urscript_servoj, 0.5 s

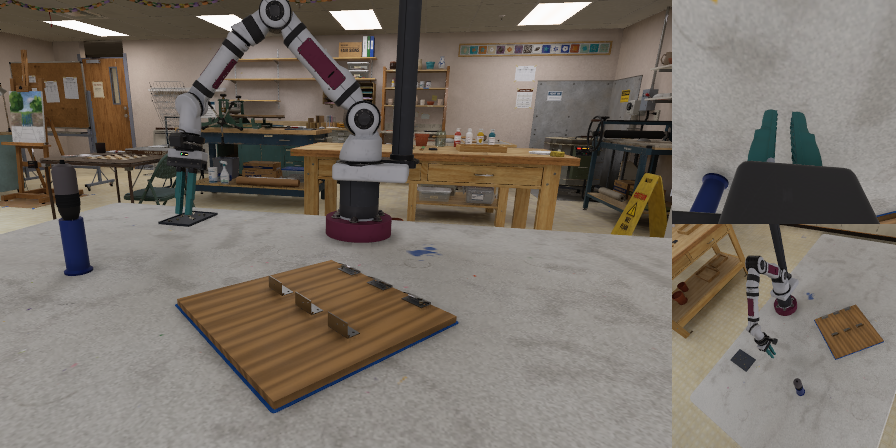R joints 73 36 105 10 40 73, 170 -391 77, 22 -3 -97, -12 99 -6, 12. Camera 1015 151 295, -95 -20 -26, -21 98 2
servoj([1.2765, 0.6319, 1.8373, 0.1811, 0.7024, 1.2674])
rq_move(218)

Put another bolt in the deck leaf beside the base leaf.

servoj([1.4400, 0.7923, 1.5769, -0.2053, 0.8642, 1.5243])
